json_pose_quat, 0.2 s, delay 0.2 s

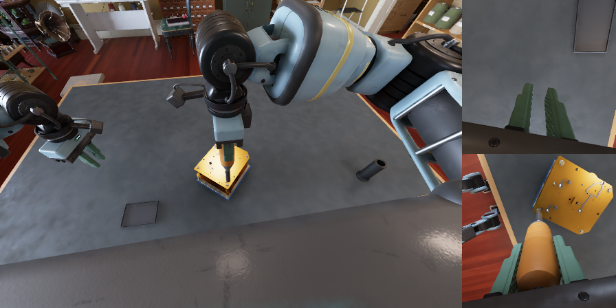R 390 -37 285, 0 0 -100, 100 -3 0, 36. L 490 347 173, 0 0 -100, -96 27 0, 17. Camera 160 -11 592, 57 -9 -82, -15 -99 0
{"right": {"position": [0.390, -0.037, 0.285], "rotation": [0.000, -0.718, -0.696, 0.001], "gripper": 0.036}, "left": {"position": [0.490, 0.347, 0.173], "rotation": [0.000, -0.604, 0.797, -0.001], "gripper": 0.017}}

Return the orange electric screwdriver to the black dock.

{"right": {"position": [0.389, -0.100, 0.302], "rotation": [0.001, -0.718, -0.696, 0.001], "gripper": 0.027}, "left": {"position": [0.489, 0.347, 0.172]}}
